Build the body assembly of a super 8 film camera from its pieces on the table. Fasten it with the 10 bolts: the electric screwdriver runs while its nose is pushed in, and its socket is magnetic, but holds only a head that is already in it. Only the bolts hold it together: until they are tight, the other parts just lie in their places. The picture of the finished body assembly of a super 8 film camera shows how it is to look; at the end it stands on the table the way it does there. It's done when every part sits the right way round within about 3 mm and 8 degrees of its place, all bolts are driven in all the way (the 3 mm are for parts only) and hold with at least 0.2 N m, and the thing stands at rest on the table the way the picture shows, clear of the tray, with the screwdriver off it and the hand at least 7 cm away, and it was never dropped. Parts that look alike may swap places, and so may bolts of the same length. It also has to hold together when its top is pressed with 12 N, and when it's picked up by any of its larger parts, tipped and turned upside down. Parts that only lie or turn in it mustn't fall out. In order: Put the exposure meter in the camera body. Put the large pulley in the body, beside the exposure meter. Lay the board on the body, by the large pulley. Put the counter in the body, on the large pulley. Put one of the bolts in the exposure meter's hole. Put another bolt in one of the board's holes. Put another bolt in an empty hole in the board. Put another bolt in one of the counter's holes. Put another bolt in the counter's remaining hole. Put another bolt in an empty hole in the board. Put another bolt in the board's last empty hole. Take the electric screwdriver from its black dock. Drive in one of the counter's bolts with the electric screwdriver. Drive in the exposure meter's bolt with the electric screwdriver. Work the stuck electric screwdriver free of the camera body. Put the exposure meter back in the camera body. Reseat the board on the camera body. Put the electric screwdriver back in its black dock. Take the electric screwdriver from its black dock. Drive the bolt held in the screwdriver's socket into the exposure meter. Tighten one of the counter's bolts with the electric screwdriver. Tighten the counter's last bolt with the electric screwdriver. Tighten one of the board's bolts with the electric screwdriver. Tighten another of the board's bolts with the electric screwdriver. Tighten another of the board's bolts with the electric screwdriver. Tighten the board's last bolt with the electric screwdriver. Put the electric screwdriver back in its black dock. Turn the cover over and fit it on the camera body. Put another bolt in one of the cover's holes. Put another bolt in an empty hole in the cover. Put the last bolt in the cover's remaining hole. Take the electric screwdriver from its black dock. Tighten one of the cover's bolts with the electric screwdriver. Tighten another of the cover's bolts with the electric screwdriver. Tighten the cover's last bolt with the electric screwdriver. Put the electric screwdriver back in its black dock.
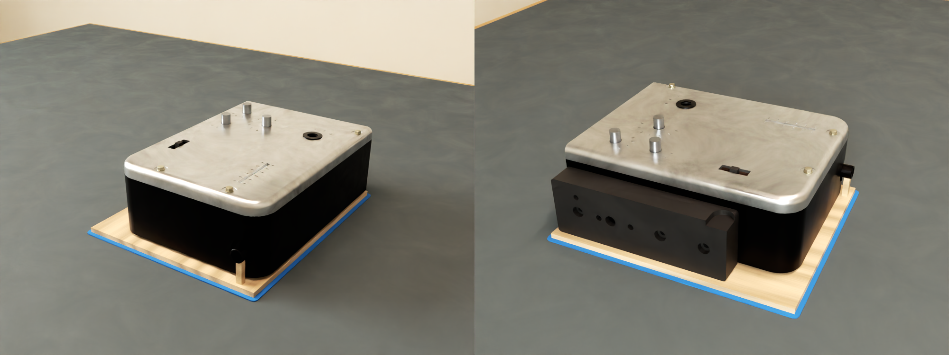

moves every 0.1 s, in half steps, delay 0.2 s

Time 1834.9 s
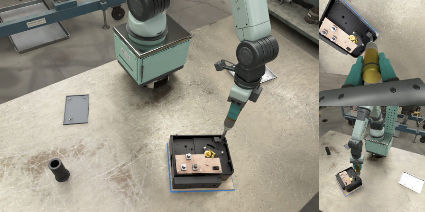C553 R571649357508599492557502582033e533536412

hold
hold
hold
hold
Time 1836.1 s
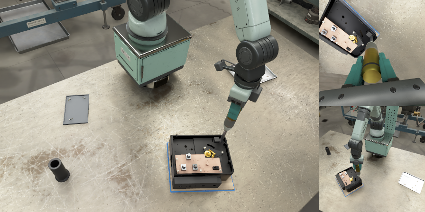C553 R571649357509599492557502582033e533536412

hold
hold
hold
hold
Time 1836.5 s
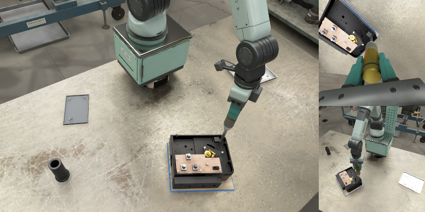C553 R571649357509599492557502582033e533536412

hold
hold
hold
hold
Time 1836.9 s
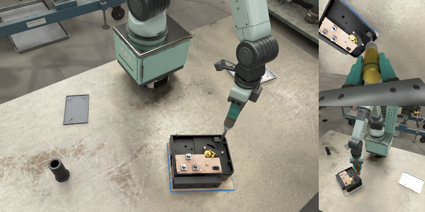C553 R571649357509599492557502582033e533536412

hold
hold
hold
hold
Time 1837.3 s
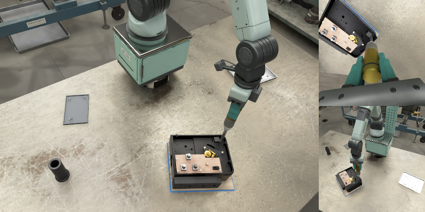C553 R571649357509599492557501582033e533536412

hold
hold
hold
hold
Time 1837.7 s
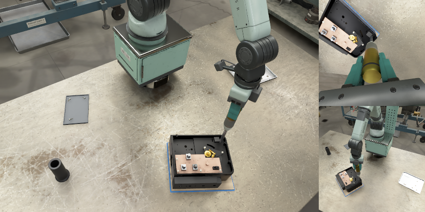C553 R571649357509599492557502582033e533536412

hold
hold
hold
hold
